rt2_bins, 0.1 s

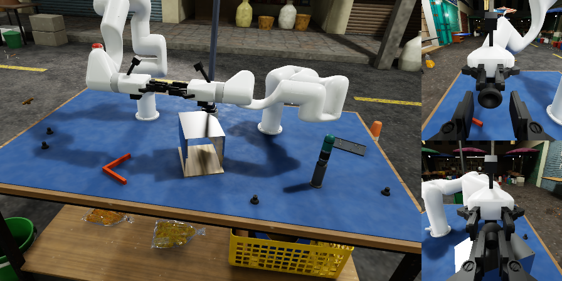R 404 -130 316, 0 100 0, 100 0 0, 15. L 402 -67 314, 0 -100 0, -100 0 1, 46. Camera 1356 196 705, -84 -11 -53, -15 99 4

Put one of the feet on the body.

0 128 129 128 128 128 128 254 128 128 128 128 128 128 124
